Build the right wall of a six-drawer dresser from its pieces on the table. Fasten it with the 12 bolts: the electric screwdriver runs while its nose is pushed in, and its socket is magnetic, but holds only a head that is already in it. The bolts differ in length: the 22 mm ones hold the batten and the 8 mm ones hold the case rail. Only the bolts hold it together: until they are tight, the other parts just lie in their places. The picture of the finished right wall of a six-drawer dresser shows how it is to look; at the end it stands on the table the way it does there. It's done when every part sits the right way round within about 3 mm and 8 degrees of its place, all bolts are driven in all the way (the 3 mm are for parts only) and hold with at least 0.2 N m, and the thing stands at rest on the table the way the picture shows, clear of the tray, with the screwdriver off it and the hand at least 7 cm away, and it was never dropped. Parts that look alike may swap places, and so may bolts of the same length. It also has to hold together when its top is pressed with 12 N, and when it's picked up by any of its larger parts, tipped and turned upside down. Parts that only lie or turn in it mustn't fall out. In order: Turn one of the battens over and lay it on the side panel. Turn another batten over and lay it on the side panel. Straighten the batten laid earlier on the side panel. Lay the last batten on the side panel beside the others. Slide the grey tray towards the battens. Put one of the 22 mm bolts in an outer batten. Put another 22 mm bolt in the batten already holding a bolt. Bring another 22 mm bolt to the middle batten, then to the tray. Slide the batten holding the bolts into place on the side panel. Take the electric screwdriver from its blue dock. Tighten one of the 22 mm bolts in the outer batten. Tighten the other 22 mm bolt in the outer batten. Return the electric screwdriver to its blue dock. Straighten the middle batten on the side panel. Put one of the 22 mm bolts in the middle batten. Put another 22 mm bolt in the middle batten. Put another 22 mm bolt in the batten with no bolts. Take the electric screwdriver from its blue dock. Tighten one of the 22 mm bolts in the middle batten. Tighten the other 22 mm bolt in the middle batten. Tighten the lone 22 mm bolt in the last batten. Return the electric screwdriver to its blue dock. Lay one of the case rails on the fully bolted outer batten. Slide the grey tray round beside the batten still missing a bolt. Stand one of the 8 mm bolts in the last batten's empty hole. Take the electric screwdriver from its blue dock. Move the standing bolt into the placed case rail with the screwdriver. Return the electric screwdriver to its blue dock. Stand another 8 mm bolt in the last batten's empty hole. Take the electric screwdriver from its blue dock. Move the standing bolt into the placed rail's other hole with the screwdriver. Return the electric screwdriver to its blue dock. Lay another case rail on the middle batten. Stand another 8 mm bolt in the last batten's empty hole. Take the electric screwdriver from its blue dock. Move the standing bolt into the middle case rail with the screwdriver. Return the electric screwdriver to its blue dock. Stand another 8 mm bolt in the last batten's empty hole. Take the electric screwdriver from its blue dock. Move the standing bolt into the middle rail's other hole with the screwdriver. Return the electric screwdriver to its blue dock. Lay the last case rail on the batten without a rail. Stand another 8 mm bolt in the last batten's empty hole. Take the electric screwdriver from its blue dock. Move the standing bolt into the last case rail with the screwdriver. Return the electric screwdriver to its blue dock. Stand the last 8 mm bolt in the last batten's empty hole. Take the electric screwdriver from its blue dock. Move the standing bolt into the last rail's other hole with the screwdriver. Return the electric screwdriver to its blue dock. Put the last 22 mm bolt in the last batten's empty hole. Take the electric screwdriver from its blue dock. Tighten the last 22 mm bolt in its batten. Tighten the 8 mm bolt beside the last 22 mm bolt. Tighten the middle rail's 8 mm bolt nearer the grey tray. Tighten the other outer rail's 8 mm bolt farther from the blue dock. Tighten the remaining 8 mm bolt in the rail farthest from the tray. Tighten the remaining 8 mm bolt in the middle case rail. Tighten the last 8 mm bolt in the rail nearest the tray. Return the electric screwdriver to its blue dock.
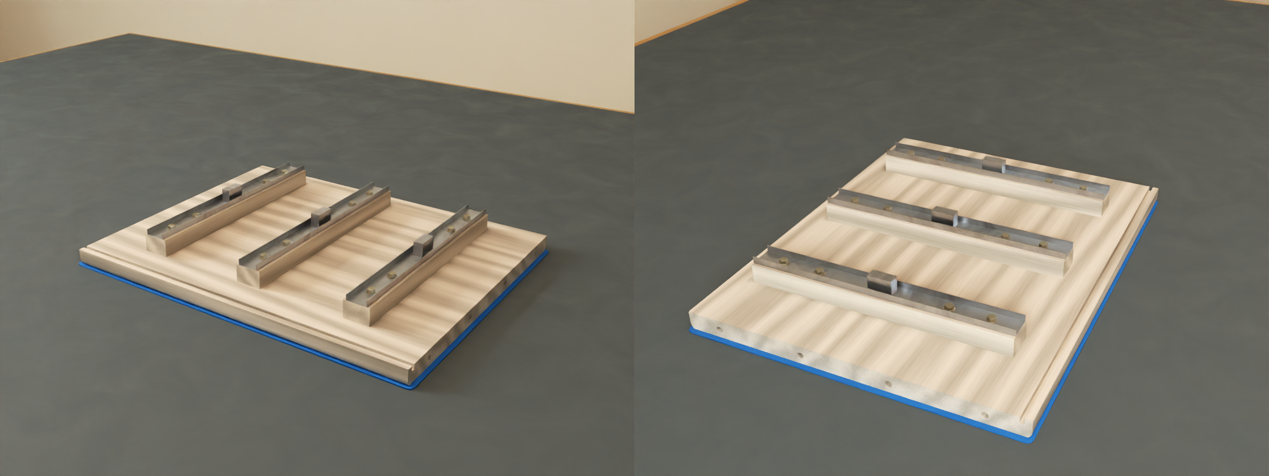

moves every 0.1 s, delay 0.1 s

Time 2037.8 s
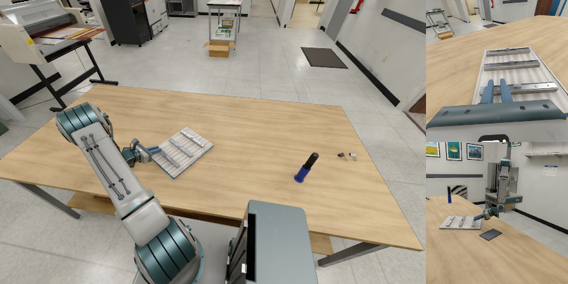C546 R424678407555545570578502438014e416569336 E420547

R522487497486481515500
R531490494482478515500e561449497
R538491492480479513540e574455500
R545490489480481511540e584461501
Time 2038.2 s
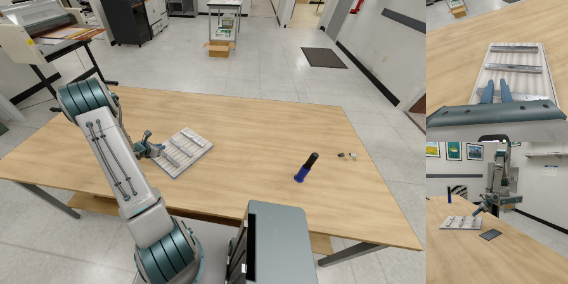C546 R433673405525568569591507460014e439549335 E420547

R549489489481483508540e582470497
R551489490483486505515e565477490
R551489491484488503500
R550488490485490501500
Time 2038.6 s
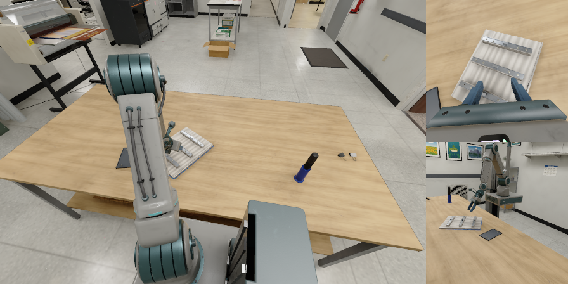C546 R452669401504585553597509478061e464539331 E420547

R551487490487491500500
R552487489488492500500
R554487489488493500500
R553488489489494499500
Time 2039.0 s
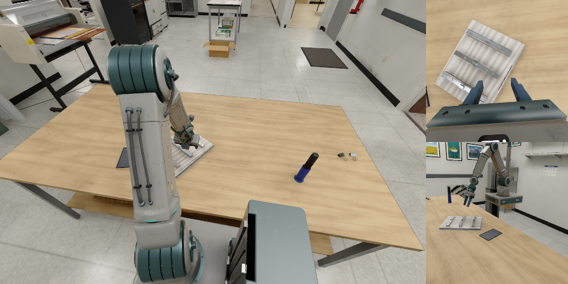C546 R471664397499592539599506488061e466536327 E420547

R553489490490495499500
R554490490491496499500
R555489490491496499500e518502503
R553488489492496499500
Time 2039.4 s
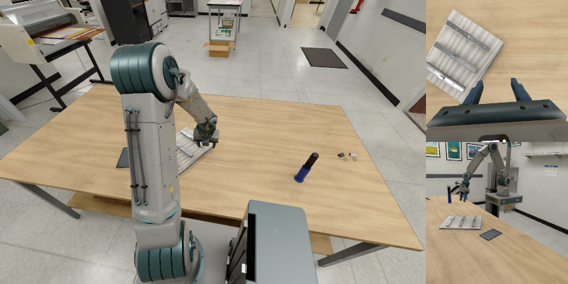C546 R493659393497597525600505495061e470535327 E420547

R554487488493497499500
R555487488493497499500
R555488488494497499500e524503503
R554488488495497499500
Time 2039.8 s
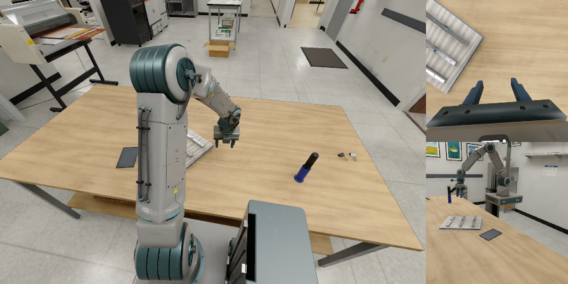C546 R515654388497599515600503500061e477536328 E420547

R553488488495498499500
R552488489495498499500
R552489490496498499500
R553487490497498499500e525509503
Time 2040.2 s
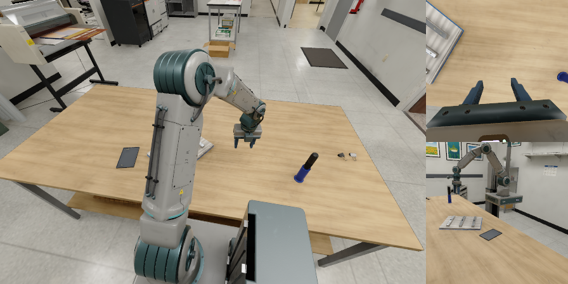C546 R536649384498600507600502503061e487539330 E420547

R553487489497499499500
R553487489497499499500
R553488488
R554488489498499499500
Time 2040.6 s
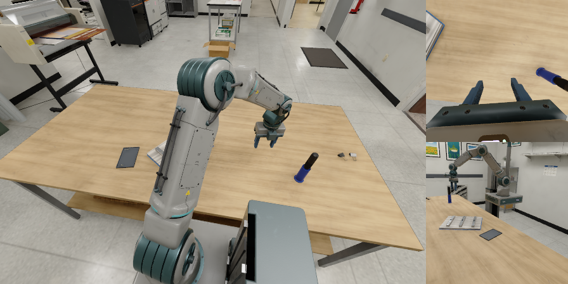C546 R558644380499600503600501505061e497543332 E420547

R553488489
R551490489498499500500e533518499
R548493488
R545496489
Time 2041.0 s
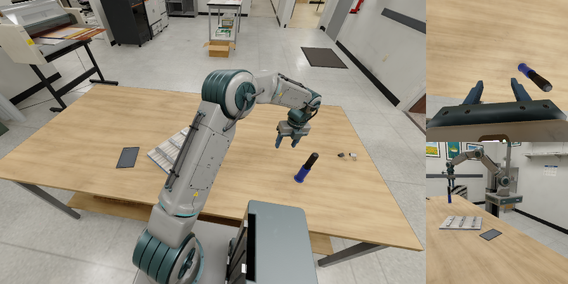C546 R582638375499600500600501507061e513552332 E420547

R542499491
R540500492
R538501492
R535501492
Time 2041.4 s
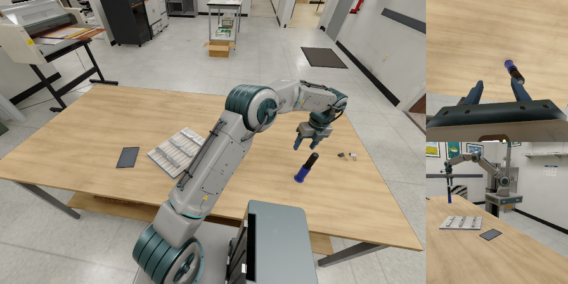C546 R599638371499600500600501507061e525561332 E420547

R529501493
R521499495
R511499497
R504499499
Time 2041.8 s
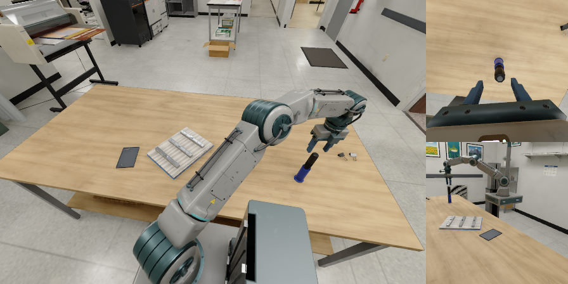C546 R609638369499600500600501507061e532568330 E420547

hold
hold
hold
hold
hold
R500500500
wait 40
R500502500500501500500
R500505501500502500500
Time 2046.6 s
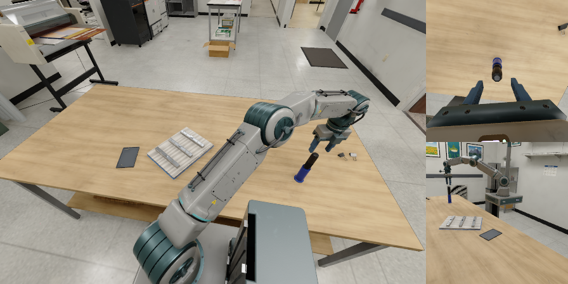C546 R610638368499600500600501507061e532568330 E420547

R500510502500503500500
R500516502500504500500
R500522500
R500528499500503500500
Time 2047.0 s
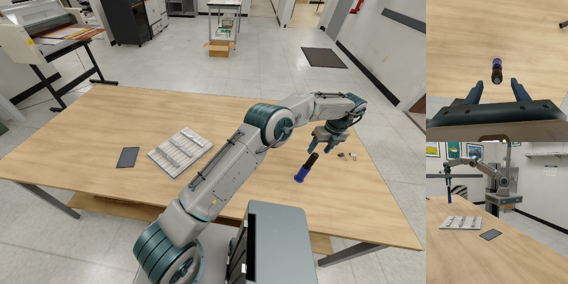C546 R610643369499600500600501502061e533570331 E420547

R500531499
R500533499
R500531500
R500527500
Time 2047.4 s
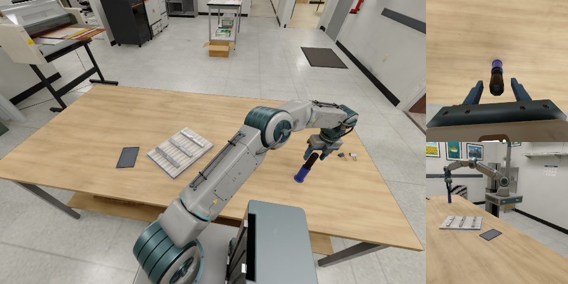C546 R610654369499600500600501500061e534573333 E420547

R500521500
R500514500
R500508501
R500503500
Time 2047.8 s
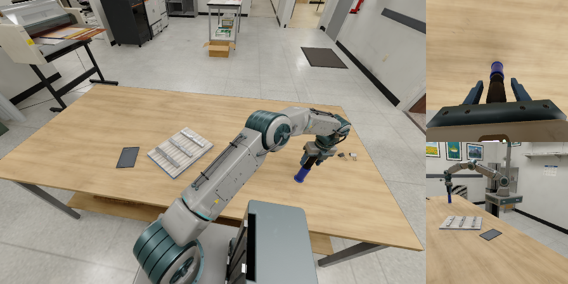C546 R610663369499600500600501500061e535577334 E420547

hold
hold
hold
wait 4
R500500500500500500460
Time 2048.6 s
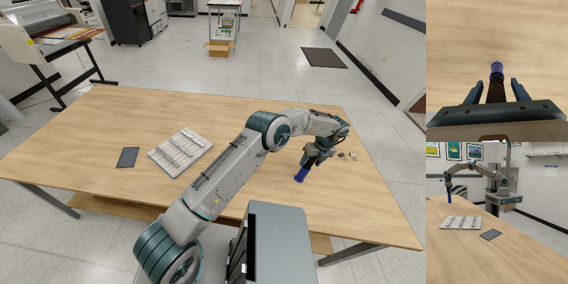C546 R610664369499600500600501500061e535577334 E420547

R500500500500500500460
R500500500500500500460
R500500500500500500490
R500500500500500500490
R500500500500500499490
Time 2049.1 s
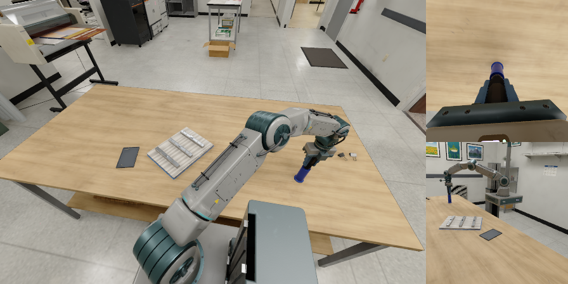C546 R610664369499600500600501500029e535577334 E420547

hold
hold
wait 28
R500497500
R500493500
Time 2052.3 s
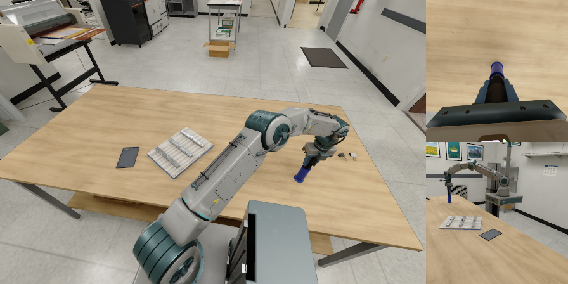C546 R610664369500600500600500500029e534577334 E420547

R500485500
R500477500
R500472501
R500469501
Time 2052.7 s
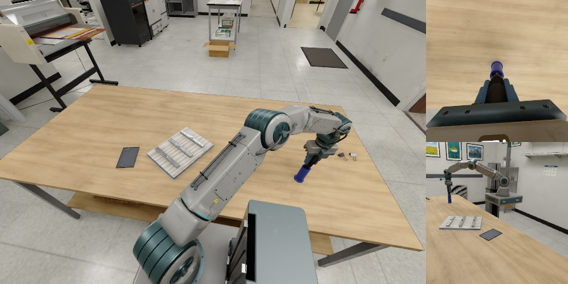C546 R610657369500600500600500500029e533574333 E420547

R500466501
R500462500
R500459499
R499456499
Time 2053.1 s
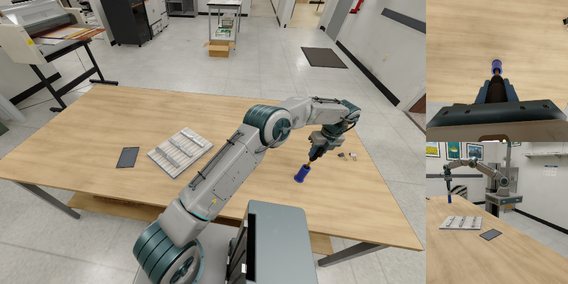C546 R610644369500600500600500500029e532569332 E420547

R495457500
R490463502
R479474504500499501500
R469485507500498501500
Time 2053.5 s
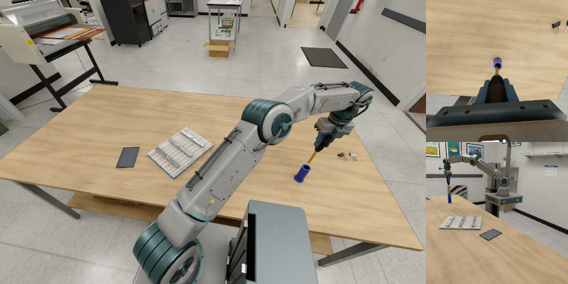C546 R608628370500600500600500500029e528563330 E420547

R459495509500495500500e468468500
R452501510500492500500
R447506511500489500500
R444507511500487500500
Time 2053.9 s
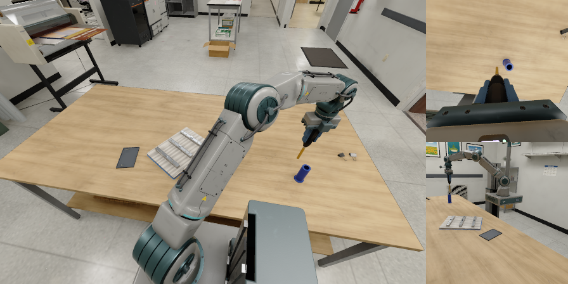C546 R593627373499600501600501506029e518553330 E420547

R444507512500486500500
R444506511500486500500
R446506511500485501500
R446505511500485501500
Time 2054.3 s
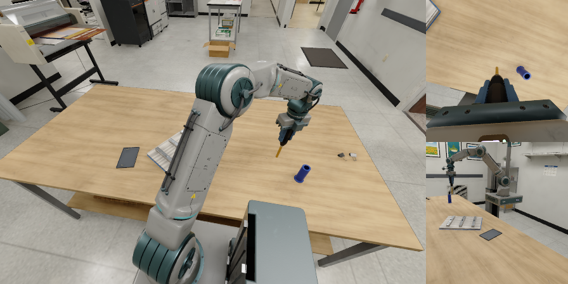C546 R568630378500600501596500528029e500542328 E420547

R446505512500486500500e476486491
R445506512499486500500
R445507512500485500500
R445508512500485501500
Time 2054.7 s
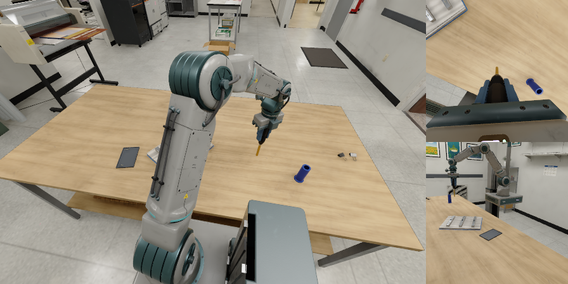C546 R546633382499600500588501547029e490536325 E420547

R445507512500486500500
R445507512500486500500
R445507511500486500500
R446508509500486501500
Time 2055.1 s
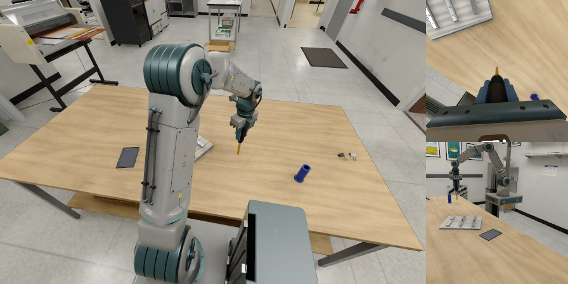C546 R524636387499600500577500564029e481534323 E420547

R446507509500486501500e486496497
R445508510500485500500
R445507512500485500500
R444507512500486500500
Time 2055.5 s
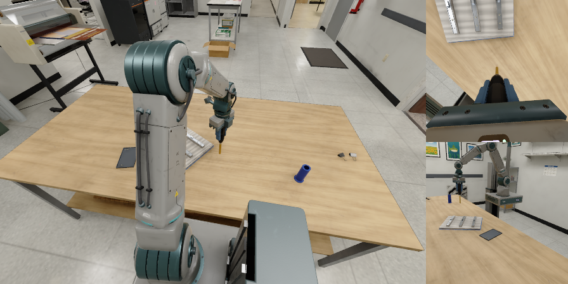C546 R502640391499600500562500578029e474533323 E420547

R444507512500486500500
R443507512500486500500
R444506513500485501500e485506507
R445505514500486501500
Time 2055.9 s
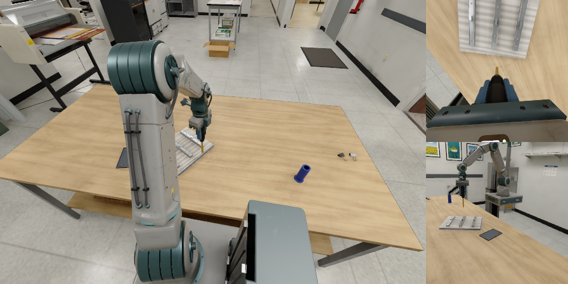C546 R479643396500600500545501589029e467535325 E420547

R446506512500486500500
R444507512500486500500
R444507511500485500500
R445507512500486500500e482511512
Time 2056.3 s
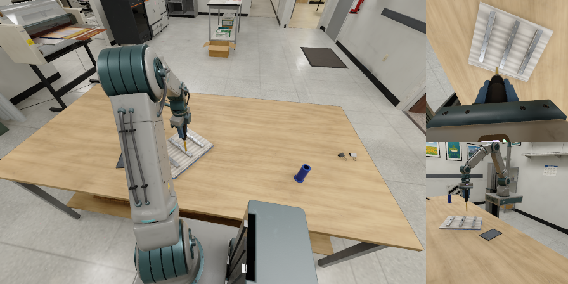C546 R460645400499600499529501596029e461537328 E420547

R446506512501486500500
R447507512501487501500
R456508510500488501500
R466508508500491500500
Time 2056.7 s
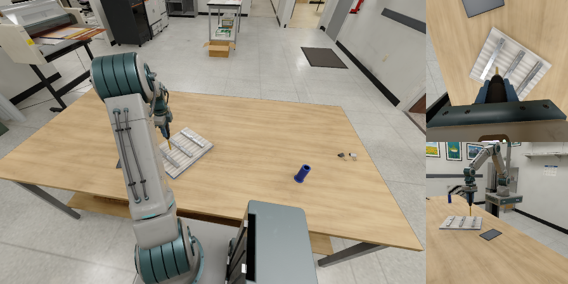C546 R437649405500600499510501600029e453542333 E420547

R479507505500494500500
R488506503
hold
hold
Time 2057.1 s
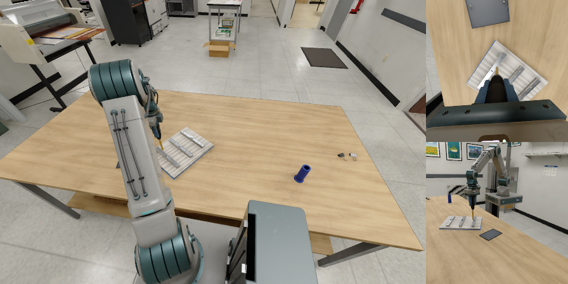C546 R427652408500600499500501600029e448547336 E420547

hold
hold
R500499500
hold
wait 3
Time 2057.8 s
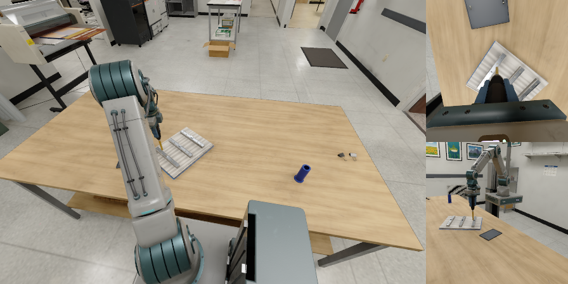C546 R427653408499600499500501600029e448547336 E420547

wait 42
R499501500
R498503501
R496504501
R496504501
R497504500
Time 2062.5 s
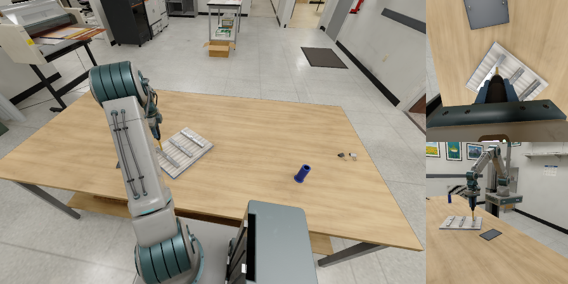C546 R426654408499600499500501600029e447548337 E420547

R498504501
R498504501
R498504500
R498502500
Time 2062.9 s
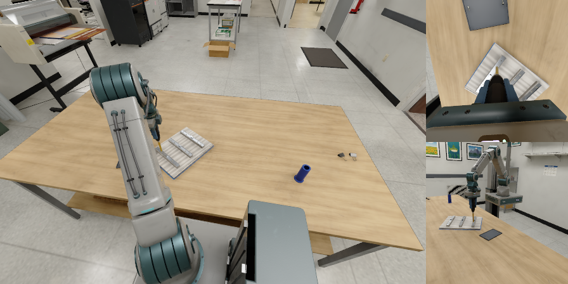C546 R425656408499600499500501600029e446549338 E420547

R499501500
R500500500
hold
R500500499
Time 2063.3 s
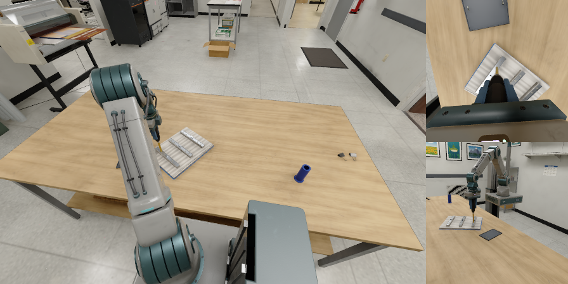C546 R425657408499600499500501600029e446550338 E420547

R500501499
R500501500
R500499500
hold
